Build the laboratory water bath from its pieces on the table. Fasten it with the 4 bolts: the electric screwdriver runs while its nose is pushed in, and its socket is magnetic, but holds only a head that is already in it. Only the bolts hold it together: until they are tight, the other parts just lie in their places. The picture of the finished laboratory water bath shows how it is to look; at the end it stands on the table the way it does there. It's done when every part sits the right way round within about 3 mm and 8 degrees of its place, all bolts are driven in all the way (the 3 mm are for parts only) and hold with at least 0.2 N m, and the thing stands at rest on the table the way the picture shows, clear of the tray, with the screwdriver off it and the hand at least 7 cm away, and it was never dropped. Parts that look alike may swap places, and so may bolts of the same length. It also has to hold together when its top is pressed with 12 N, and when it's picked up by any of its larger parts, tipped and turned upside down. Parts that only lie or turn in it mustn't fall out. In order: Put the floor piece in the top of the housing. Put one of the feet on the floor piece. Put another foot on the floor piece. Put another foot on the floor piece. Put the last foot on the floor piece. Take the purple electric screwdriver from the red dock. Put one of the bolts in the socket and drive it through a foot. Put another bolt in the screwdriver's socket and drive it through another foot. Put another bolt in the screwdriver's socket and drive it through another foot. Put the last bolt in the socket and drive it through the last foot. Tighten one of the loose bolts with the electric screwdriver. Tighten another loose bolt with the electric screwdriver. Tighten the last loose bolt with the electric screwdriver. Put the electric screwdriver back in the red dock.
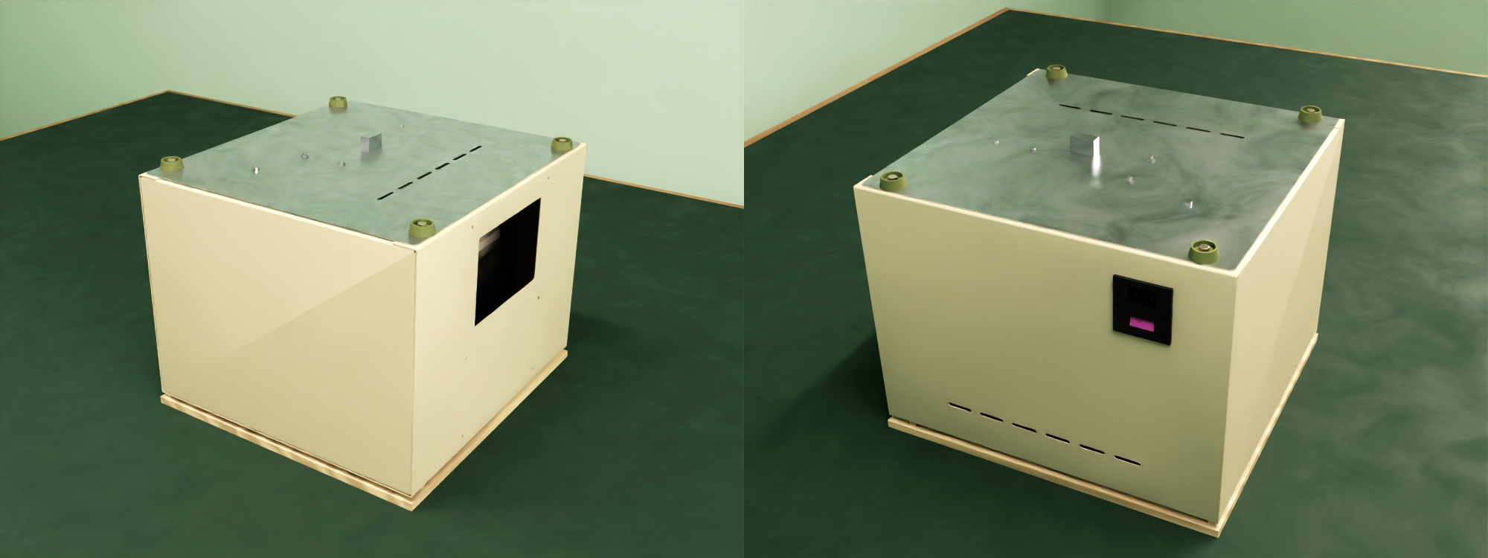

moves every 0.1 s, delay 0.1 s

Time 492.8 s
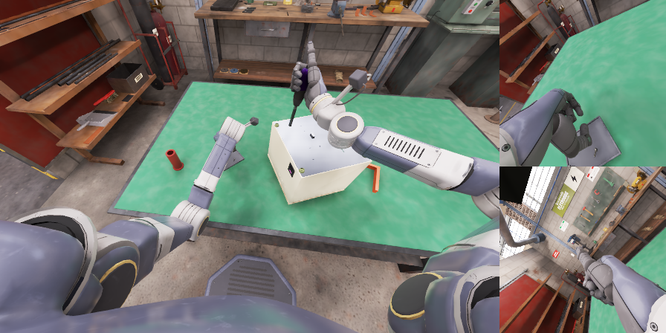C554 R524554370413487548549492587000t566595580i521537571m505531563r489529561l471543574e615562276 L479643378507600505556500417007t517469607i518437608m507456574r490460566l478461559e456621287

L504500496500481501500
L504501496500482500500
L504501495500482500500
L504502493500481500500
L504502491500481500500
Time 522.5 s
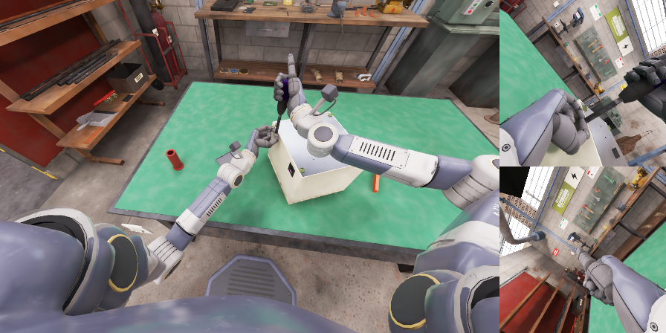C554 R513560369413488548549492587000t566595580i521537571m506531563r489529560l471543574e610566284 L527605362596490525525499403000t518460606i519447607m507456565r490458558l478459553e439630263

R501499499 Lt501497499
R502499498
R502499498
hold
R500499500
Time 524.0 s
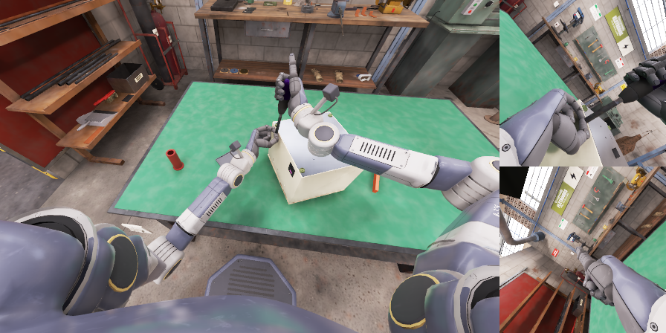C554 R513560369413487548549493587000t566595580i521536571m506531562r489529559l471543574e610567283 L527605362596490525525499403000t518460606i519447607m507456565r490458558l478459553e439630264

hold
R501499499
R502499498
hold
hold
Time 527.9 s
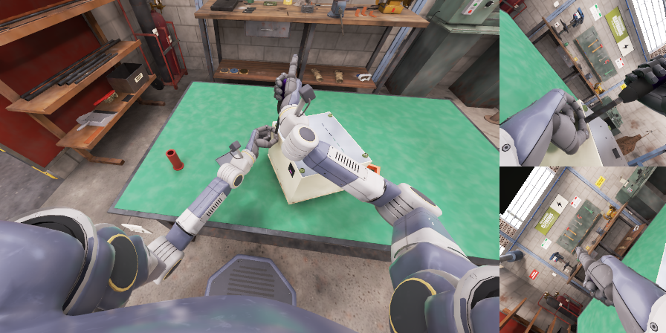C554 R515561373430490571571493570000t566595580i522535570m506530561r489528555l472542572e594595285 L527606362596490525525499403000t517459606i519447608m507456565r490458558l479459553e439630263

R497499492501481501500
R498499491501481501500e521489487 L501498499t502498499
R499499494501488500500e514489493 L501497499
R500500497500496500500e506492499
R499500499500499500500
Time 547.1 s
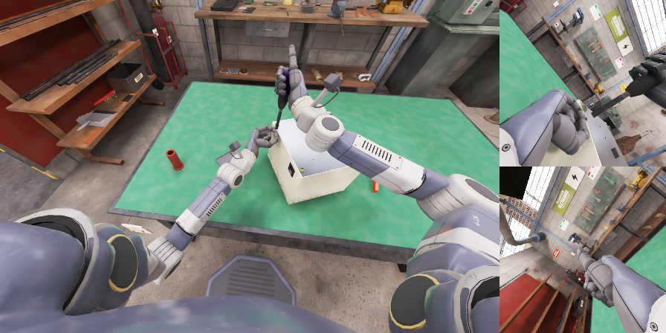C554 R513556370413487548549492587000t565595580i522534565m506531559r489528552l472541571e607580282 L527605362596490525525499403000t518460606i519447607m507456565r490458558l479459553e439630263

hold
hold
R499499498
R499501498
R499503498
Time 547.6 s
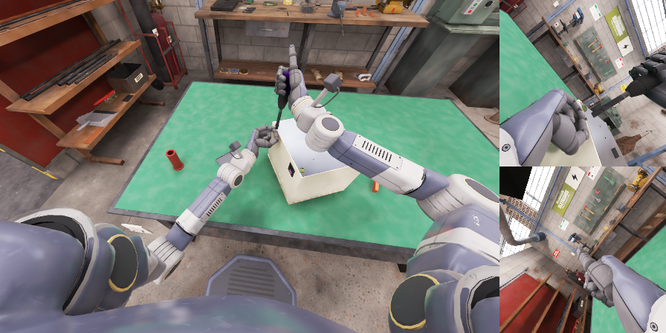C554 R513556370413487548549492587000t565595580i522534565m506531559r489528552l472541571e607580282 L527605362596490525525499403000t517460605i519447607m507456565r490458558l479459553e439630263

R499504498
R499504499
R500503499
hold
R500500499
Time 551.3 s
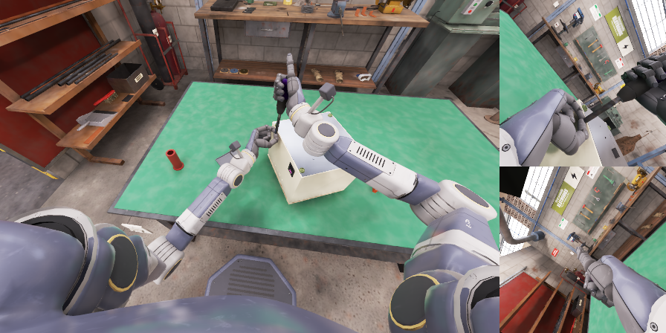C554 R512561370413488548549492587000t565595580i522534565m506531559r489528552l472541571e606584281 L527605362596490525525499403000t516459605i519447608m507456565r490458558l479459553e438630263

R502499498
R502499497
R502499498
hold
R499499501
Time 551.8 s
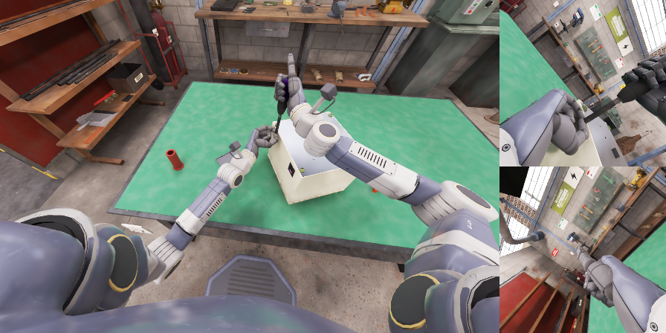C554 R513561370413488548549493587000t565595580i522534565m506531559r489528552l472541571e606584280 L527605362596490525525499403000t516459605i519447608m507456565r490458558l479459553e439630263

R499500502
hold
R500499500501499500500l500500499
R502499498
R503499498
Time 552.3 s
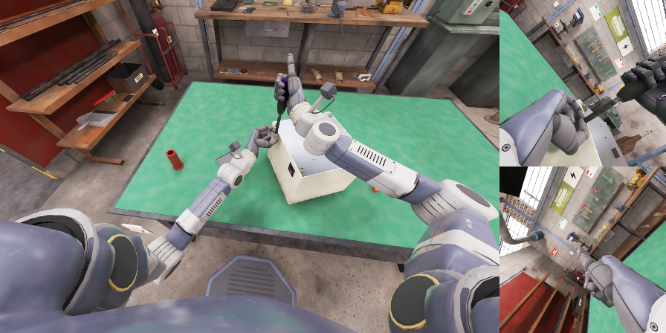C554 R513561371413488548549493587000t565595580i522534565m506531559r489528552l472541571e606584281 L527605362596490525525499403000t516459605i519447608m507456565r490458558l479459553e439630263

R502499498
hold
R500500500
hold
hold
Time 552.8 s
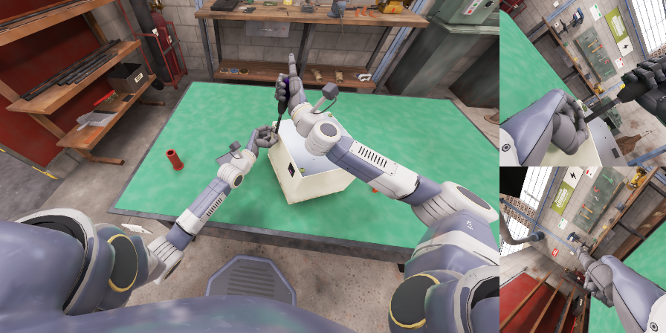C554 R514561371413487548549493587000t565595580i522534565m506531559r489528552l472541571e606585280 L527605362596490525525499403000t516459605i519447608m507456565r490458558l479459553e439630263

hold
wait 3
R500499499
R499499499
R498499498
R500499500501506499500
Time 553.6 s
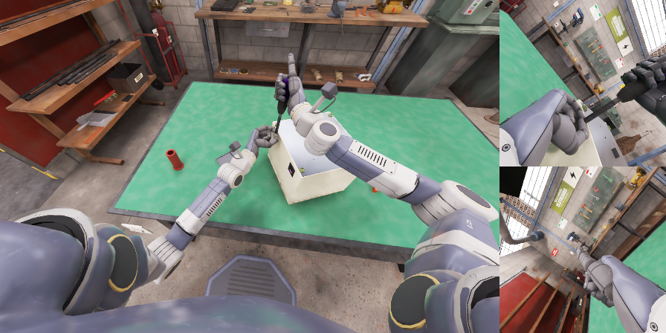C554 R513561371413488548549493587000t565595580i522534565m506531559r489528552l472541571e606584281 L527605362596490525525499403000t516459605i519447608m507456565r490458558l479459553e439630263

R501499503500514498500
R502500505500518498500 Lt502498500
R503500506500519498500e481501517
R504500506500519498500
R505500506500519498500
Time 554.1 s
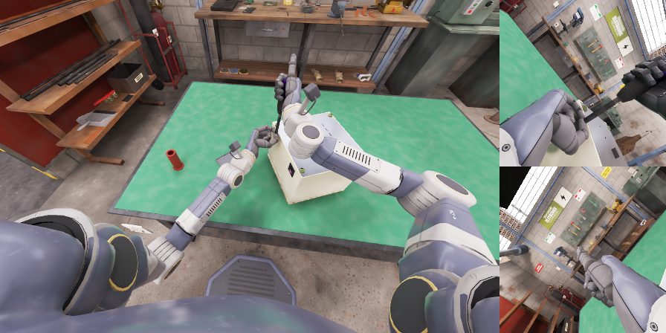C554 R515561374429491570571492570000t565595580i522534565m506531559r489528552l472541571e600584287 L527605362596490525525499403000t517459605i519447608m507456565r490458558l479459553e439630263

R505500505500519498500 Lt501498499
R505500505500519498500e470512514
R506500505500519498500e466521510
R506500504500519498500e463523508
R506500504500519498500e462520506
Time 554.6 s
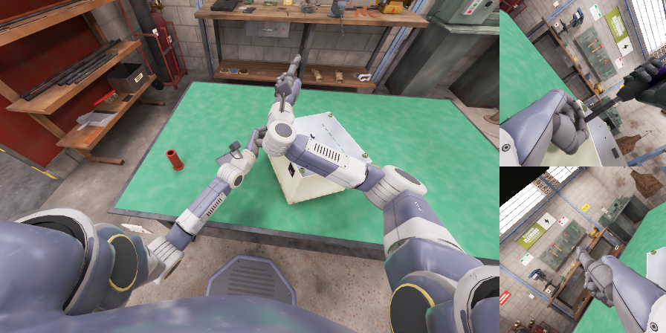C554 R519562378458496591591491541000t565595580i522534565m506531559r489528552l472541571e586589295 L527605362596490525525499403000t517459606i519447608m507456565r490458558l479459553e439630263

R507500503500518498500e464517504
R503500500501506499500
R497499497502491501500
R495498495502483502500
R494498494502481502500
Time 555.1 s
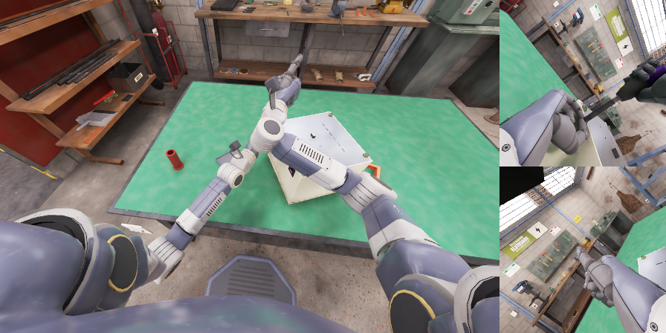C554 R521562379466497594594490533000t565595580i522534565m506531559r489528552l472541571e575596295 L527605362596490525525499403000t516459606i519447608m507456565r490458558l479459553e439630263

R494498494503480502500
R494498493503480502500
R495498492502481502500e525501483
R495497492502481502500
R496497492502480502500e528492486
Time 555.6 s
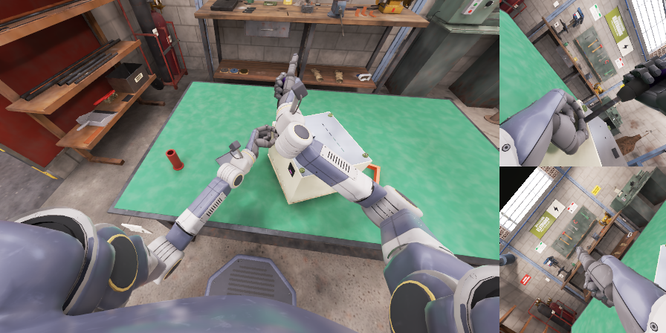C554 R516561375436493576577492564000t565595580i522534565m506531559r489528552l472541571e587600286 L527605362596490525525499403000t516459606i519447608m507456565r490458558l479459553e439630263

R496498492502480502500
R497498492502481502500e524489487
R498498492502481502500e524483489
R499499494501487501500e518484494 L500499499
R499500497e509490499 L500498499
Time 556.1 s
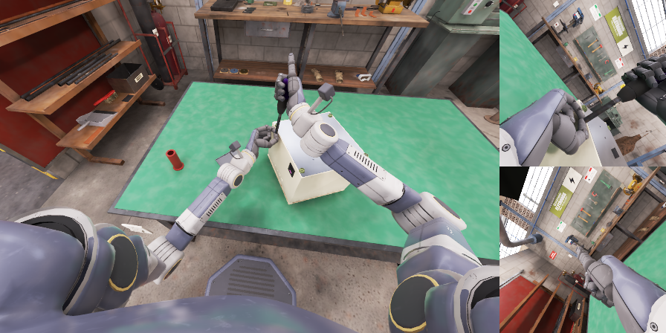C554 R513561371414488549550493586000t565595580i522534565m506531559r489528552l472541571e601594279 L527605362596490525525499403000t517459606i519447608m507456565r490458558l479459553e439630263

Re504494502
R500500499e503495502
R500499499e502494502
R499496499e502492503
R499494499e502490504
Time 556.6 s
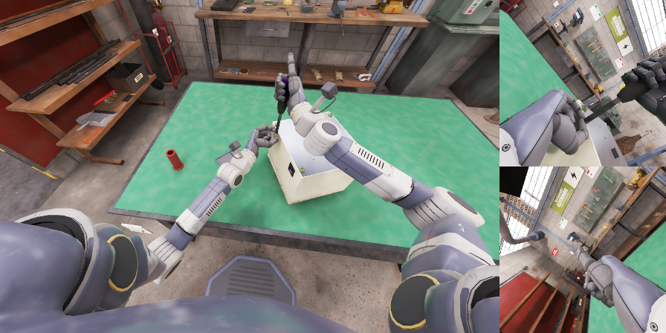C554 R513560370413488548549493587000t565595580i522534565m506531559r489528552l472541571e604589279 L527605362596490525525499403000t516459606i519447608m507456565r490458558l479459553e439630263

R499491499e503488504 L500500499
R500491499501500500500e504486504 L500501499
R500492498e504486504
R500493499e504486504 L501501499
R500493499e503486504
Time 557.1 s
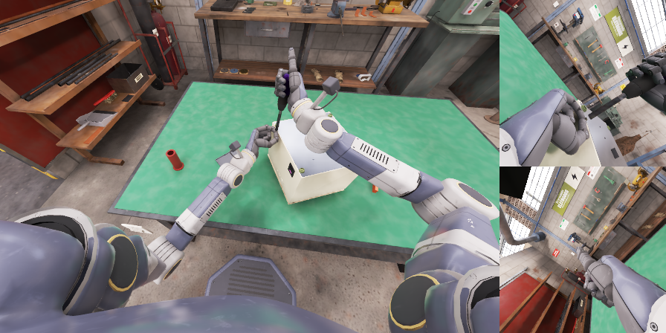C554 R513557370413487548549492587000t565595580i522534565m506531559r489528552l472541571e606583281 L527605362596490525525499403000t517459606i519447607m507456565r490458558l479459553e439630263

hold
hold
hold
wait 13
Lt500497498
hold
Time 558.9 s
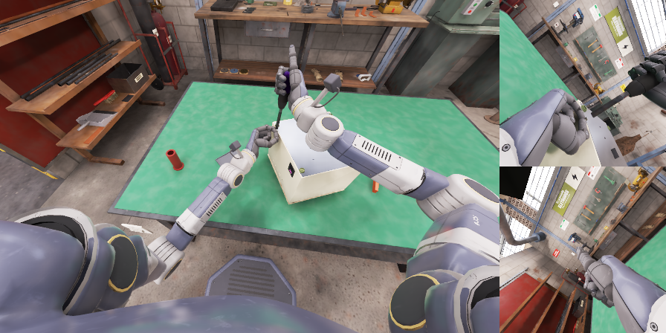C554 R513556370413487548549492587000t565595580i522534565m506531559r489528552l472541571e607580282 L527605362596490525525499403000t517459606i519447607m507456565r490458558l479459553e439630263

hold
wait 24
R500500499
R500502499
R500504498
R500504498
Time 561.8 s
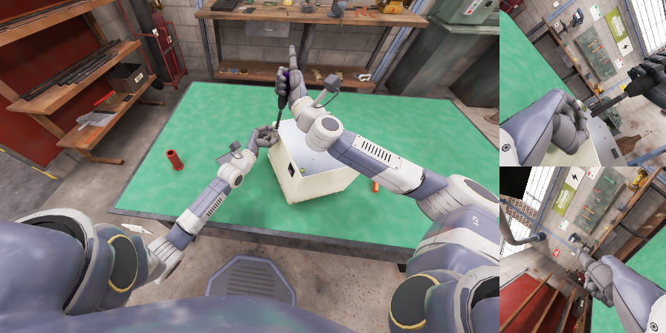C554 R513556370413487548549492587000t565595580i522534565m506531559r489528552l472541571e607581282 L527605362596490525525499403000t517459606i519447607m507456565r490458558l479459553e439630263

R500503498
hold
R500500499
R500500500
R500501499
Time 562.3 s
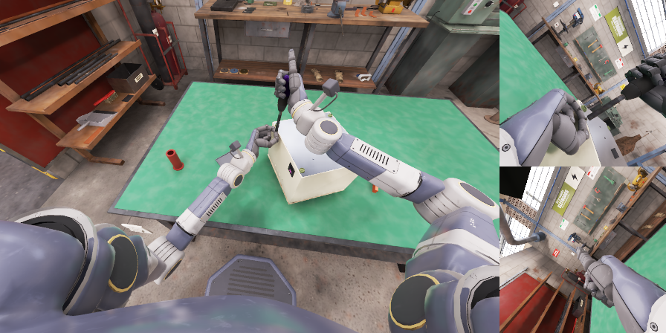C554 R513558370413487548549492587000t565595580i522534565m506531559r489528552l472541571e606582281 L527605362596490525525499403000t517459606i519447607m507456565r490458558l479459553e439630263

hold
hold
R500500499
hold
R500500499
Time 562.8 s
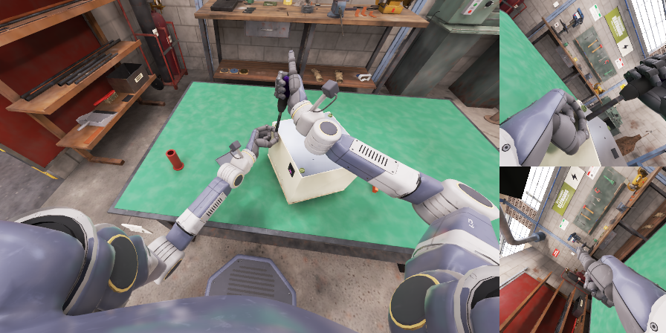C554 R513559370413487548549492587000t565595580i522534565m506531559r489528552l472541571e606583281 L527605362596490525525499403000t517459606i519447607m507456565r490458558l479459553e439630263

R500500499
hold
R500500499
hold
R500501499
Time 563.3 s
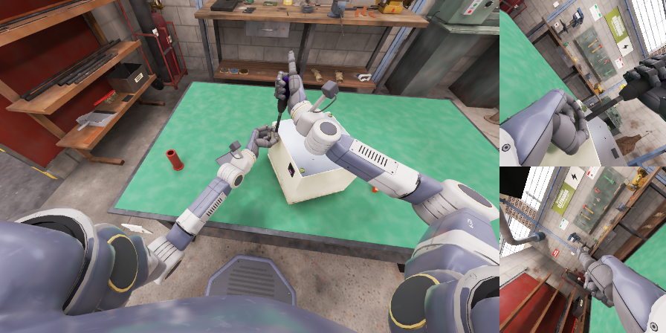C554 R513559370413487548549492587000t565595580i522534565m506531559r489528552l472541571e606583281 L527605362596490525525499403000t517459606i519447607m507456565r490458558l479459553e439630263

hold
R500501499
R500501499
R500499499 L500499499
hold
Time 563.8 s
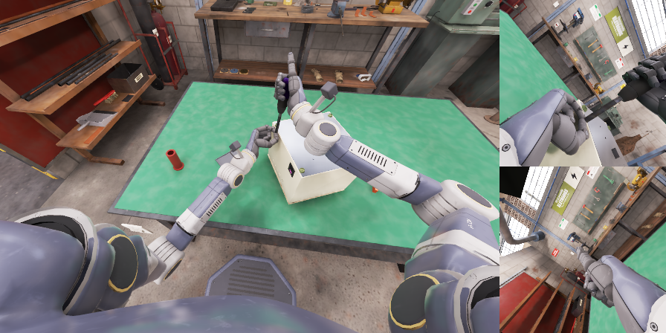C554 R513560370413488548549492587000t565595580i522534565m506531559r489528552l472541571e606584281 L527605362596490525525499403000t517459605i519447607m507456565r490458558l479459553e439630263

hold
hold
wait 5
R500500499
R500502500
hold
